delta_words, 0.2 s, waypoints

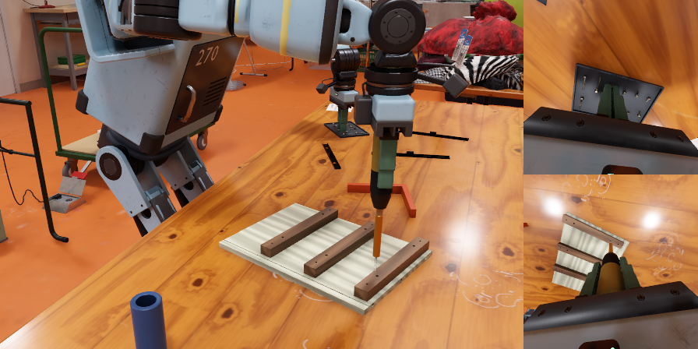R 170 272 679, 0 100 0, -7 0 -100, 32. L 246 456 1540, 0 100 0, -28 0 96, 2. Base. Camera 471, -1 37 93, 100 2 0

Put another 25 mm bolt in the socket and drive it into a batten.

R right 1 close 32 L right 0 close 1 B500500500
